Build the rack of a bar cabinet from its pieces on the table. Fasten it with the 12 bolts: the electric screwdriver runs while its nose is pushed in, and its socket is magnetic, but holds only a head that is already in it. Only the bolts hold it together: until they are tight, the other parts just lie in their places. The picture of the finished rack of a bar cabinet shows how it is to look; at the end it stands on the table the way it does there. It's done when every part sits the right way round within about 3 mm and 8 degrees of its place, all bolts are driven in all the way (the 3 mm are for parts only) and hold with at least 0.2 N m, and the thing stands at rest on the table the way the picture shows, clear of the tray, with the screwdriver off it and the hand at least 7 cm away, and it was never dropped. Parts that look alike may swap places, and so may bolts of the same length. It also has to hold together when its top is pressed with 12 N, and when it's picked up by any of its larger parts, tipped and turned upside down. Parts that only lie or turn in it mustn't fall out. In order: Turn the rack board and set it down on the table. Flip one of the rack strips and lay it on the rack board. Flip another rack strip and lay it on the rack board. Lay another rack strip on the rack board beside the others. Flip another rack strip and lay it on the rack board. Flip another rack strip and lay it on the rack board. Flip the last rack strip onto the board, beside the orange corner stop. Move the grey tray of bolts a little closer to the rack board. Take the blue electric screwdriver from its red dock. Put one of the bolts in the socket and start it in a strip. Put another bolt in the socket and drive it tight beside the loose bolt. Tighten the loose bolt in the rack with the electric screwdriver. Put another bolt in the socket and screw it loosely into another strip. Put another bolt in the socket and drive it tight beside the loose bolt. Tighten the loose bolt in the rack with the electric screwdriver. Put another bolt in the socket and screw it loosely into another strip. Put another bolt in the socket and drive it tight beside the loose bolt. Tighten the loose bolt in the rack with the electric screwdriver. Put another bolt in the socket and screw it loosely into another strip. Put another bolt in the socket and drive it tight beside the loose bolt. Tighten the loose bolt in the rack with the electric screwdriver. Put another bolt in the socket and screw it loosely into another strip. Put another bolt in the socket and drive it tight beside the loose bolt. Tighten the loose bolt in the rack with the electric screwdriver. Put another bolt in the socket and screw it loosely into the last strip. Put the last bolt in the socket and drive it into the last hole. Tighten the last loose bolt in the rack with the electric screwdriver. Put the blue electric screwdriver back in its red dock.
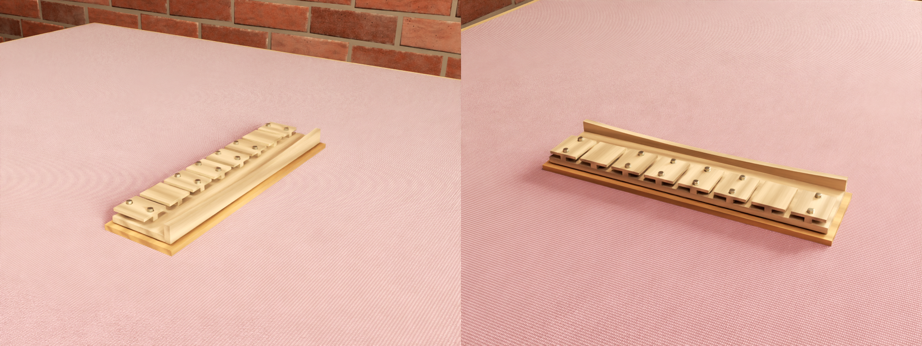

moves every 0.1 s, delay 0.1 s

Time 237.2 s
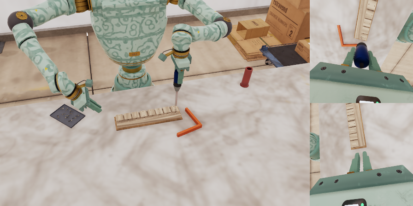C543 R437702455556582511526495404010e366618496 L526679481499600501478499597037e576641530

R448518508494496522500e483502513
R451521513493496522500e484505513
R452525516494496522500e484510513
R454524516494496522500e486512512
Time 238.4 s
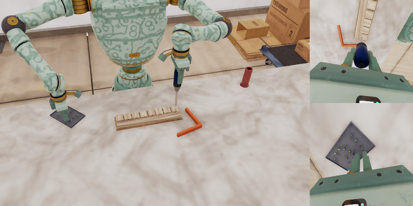C543 R394727466500600499539499408010e352628507 L526679481499600501478499597037e576641529

hold
hold
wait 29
R501500501500497500503
R503501501500490500500
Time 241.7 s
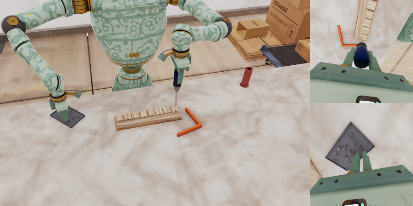C543 R394727466500600499539499408011e352628507 L526679481499600501478499597037e576641529

R505502501500486500500
R505504500500485500500
R504507500500487500500
R502509500
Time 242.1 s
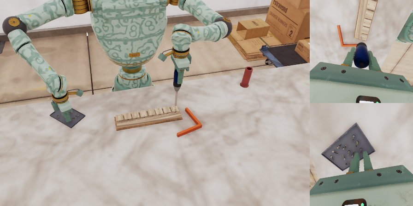C543 R396728466500600499557499418013e354629505 L526679481499600501478499597037e576641529

R500508500
R500505500
R500502501
hold
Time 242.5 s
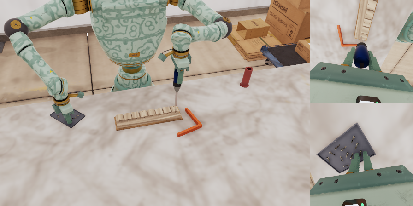C543 R396731466500600499559499419013e355630504 L526679481499600501478499597037e576641529

R499500501
hold
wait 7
R500499500500500500495
hold
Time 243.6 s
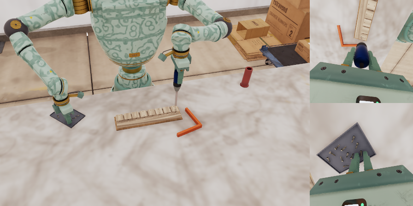C543 R396732466500600499559499419013e355630504 L526679481499600501478499597037e576641529

hold
R500500501500500500497
hold
hold
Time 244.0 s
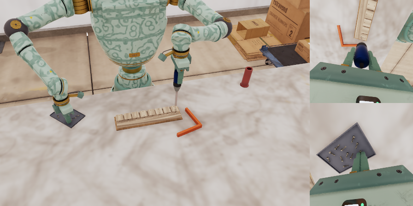C543 R396732466500600499559499419002e355630504 L526679481499600501478499597037e576641529

hold
R500500500500500500497
hold
hold
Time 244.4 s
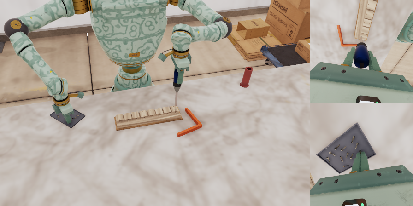C543 R396732466500600499559499419002e355630504 L526679481499600501478499597037e576641529

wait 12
R500498501 L497497501
R500494501 L490495501
R499489501 L482493502
R499483501 L475490504
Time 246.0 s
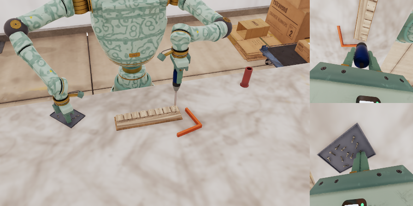C543 R396731466500600499559499419002e355630504 L524679481499600501478499597037e575641528

R503483502499501497500 L470487506
R510489504498504493500 L467486506e481490486
R519496508498507487500 L467487505
R528497512498511480500 L468488505
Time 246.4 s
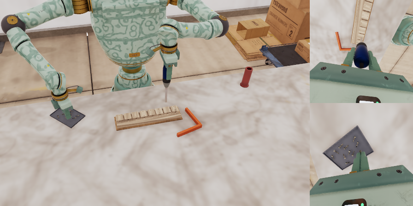C543 R397725466503600498558497419002e352628507 L514675482499600501478499597037e569636523

R533496515498513476500 L469488505
R535493515499513475500 L469487506
R536492514500513474500 L468486506
R535493513501512473500 L468487505e476490489
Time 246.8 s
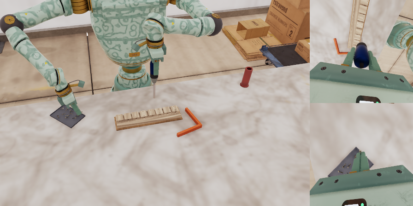C543 R412723472535593492537478410002e346631515 L498670485499600501478499597037e560631517

R534493514502511473500 L468487505
R534492515503511473500 L469487505
R533491515504510474500 L470488505
R530492513504509477500 L473490504
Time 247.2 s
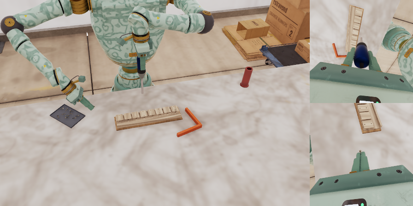C543 R427720478566574486511472405002e344636520 L484664487499600501478499597037e549626512

R528493512504508478500 L475492503
R528492513505507477500 L479498503
R527491513505506477500 L484505503
R529490513506505475500 L490508503e491511499
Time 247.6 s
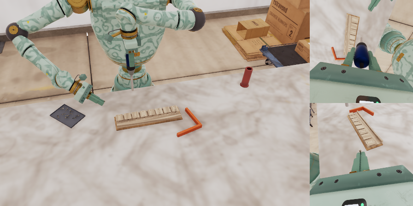C543 R438718483583553482493477403002e343647526 L474662488499600501478498597037e540622510

R530489513507505474500 L496508502
R533490513507504475500 L499506501
R535493511506503478500e523541514
R537496506504502485500
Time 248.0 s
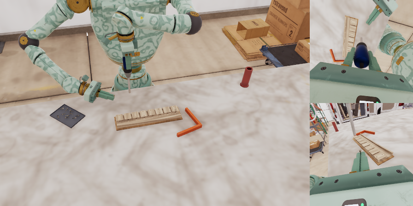C543 R453713489596518479480494402002e348665536 L471666489499600501478499597037e537626510

R539498500502501493500
R533499497
R521499497
R510499498
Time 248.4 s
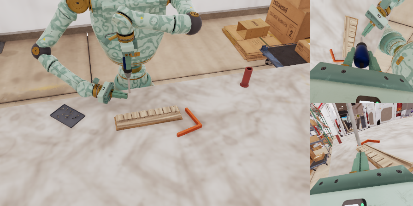C543 R469711489597505478478501403002e359677536 L471666489499600501478499597037e537626510

R503499500
hold
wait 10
L500499501
L501503501
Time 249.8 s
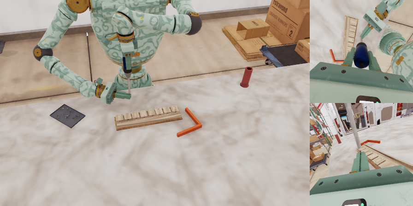C543 R472711489597505478478501403002e360678534 L471666489499600501478499597037e538626510

L501506502
L501506501
L501504500
L500504501
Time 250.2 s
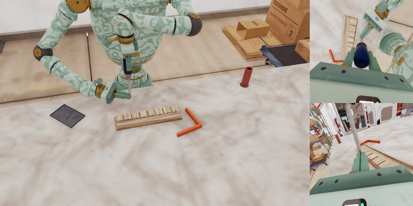C543 R472711489597505478478501403002e360678534 L471668489499600501478499597037e538628510

L500505501
L500506500
L500506500
L500505500
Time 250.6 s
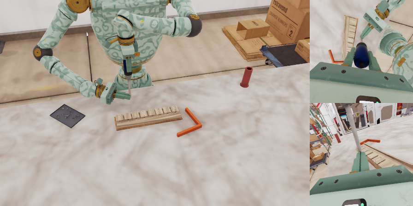C543 R471712489597506478478501403002e360678534 L471670489499600501478498597037e538629510

hold
hold
L500501501
L500499501
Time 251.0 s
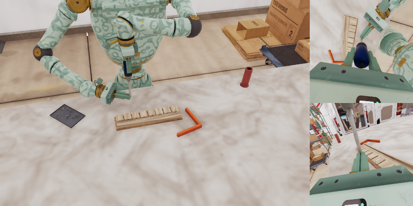C543 R471712489597506478478501403002e360678534 L471671489499600501478498597037e538630510

L500498501
hold
hold
hold
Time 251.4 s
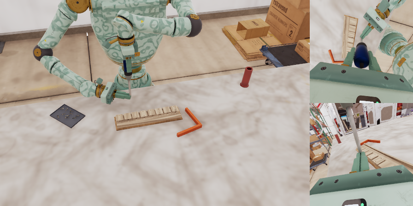C543 R471712489597506478478501403002e360678534 L471670489499600501478499597037e538629510

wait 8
L500500500
hold
hold
hold
hold
hold
hold
R500499501500500500540
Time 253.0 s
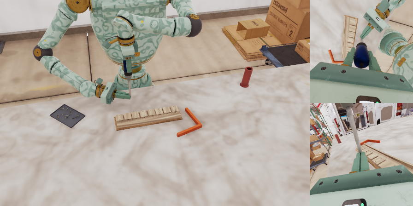C543 R471712489597506478478501403002e360678534 L471670489499600502478498597037e538629510

R500499501500500500540 L500499501
R500500500500500500537 L501495501
R499502500 L505489501
R505503500500499502500 L514488500
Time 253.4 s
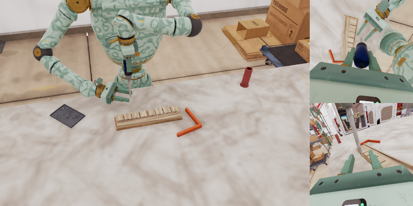C543 R472711489597506478478501403056e360678534 L471669489499600501478499597037e538629510

R523504499500495507500 L528493500
R539505498500491512500 L539499500e534505508
R544506496500490515500 L544503499
R542507496500490516500 L543505499
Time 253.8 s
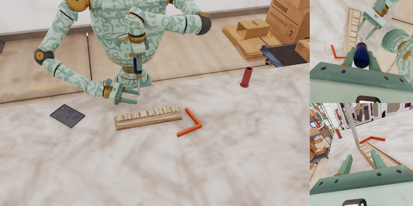C543 R483714488598517487487499401056e365676524 L484668489499600501478499598037e548628512

R540507496499489516500 L542505499
R541508496499489517500 L543505499
R542508496500489517500 L544505499e532511519
R541507496500488516500 L543506500
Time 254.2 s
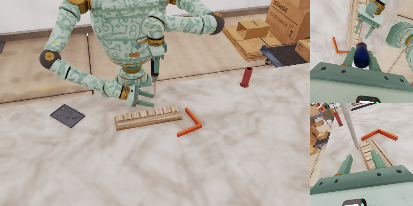C543 R499717487593536500501497400056e384663499 L500670488499600501478499598037e564631519

R540506496500488516500 L542507501
R538507497500490514500 L540510500
R532508497499493509500e556480497 L531516500
R523509498499497505500 L521519500
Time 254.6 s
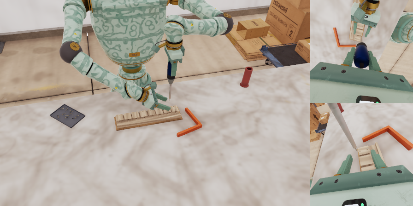C543 R516720485582555515518500402056e413647486 L519674487499600501478499598037e576636528

R512507500 L509515501
R504505502 L502509502
R501501501500500500500 L499503501
L500500501
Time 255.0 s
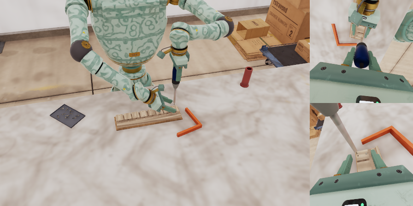C543 R523724484579559517521500402056e423646488 L525681488499600501478499597037e579642532

hold
hold
R499500501
hold
hold
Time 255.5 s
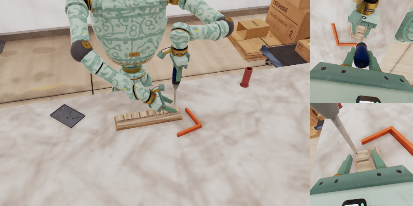C543 R523724484579559517521500402056e424646488 L525681488499600501478499597037e579642532

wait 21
R501500501500500500494
R504503501 L499499500
R505505501500500499493 L499500500
R504506501 L499500500
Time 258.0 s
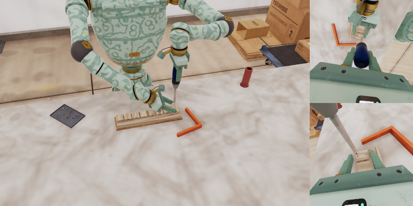C543 R523725484579559517521500402050e424647488 L525681488499600501478499597037e579642532

R502505500
R501503501 L499499501
hold
hold
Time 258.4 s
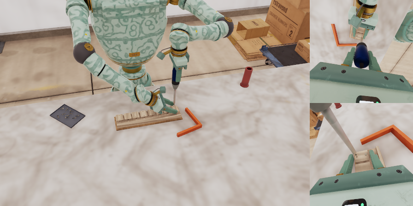C543 R525727484579558517521500402048e426649489 L524682487499600501478499597037e578642532

R499499500500500500496
hold
R500499501500500500497
hold
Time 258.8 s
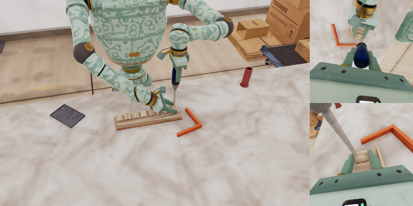C543 R525727484579558517521500402044e425649489 L524682488499600501478499597037e578642532

R500499501499499500460
hold
R500500500500500500500
hold
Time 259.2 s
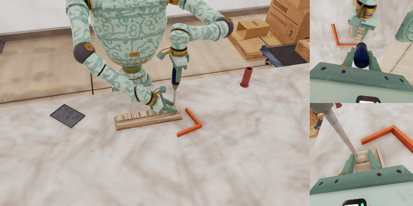C543 R525727484579559517522499402040e426649489 L524682488499600501478499597037e579642532

hold
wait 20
L499502500
L499507500e497511501
L499507500
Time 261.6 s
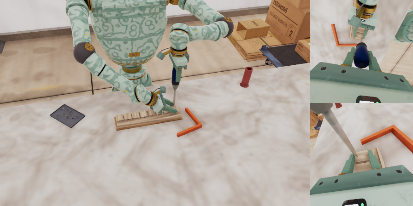C543 R525727484579558517521500402040e426649489 L524682487499600501478499597037e578643532

hold
hold
hold
hold
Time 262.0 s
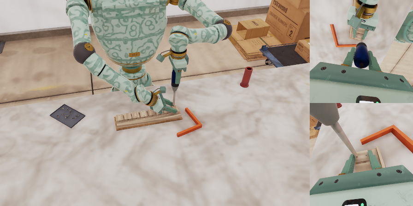C543 R525727484579558517521500402040e426649489 L524685487499600501478498597037e578646532

hold
hold
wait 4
L500500500
L500502500
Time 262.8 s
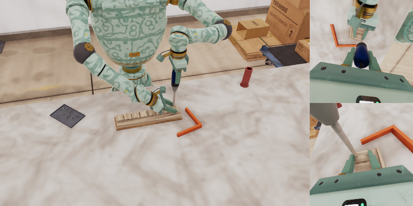C543 R525727484579558517521500402040e426649489 L524685487499600501478498597037e578646532

L500503500
L500503501
L500502501
L500502500
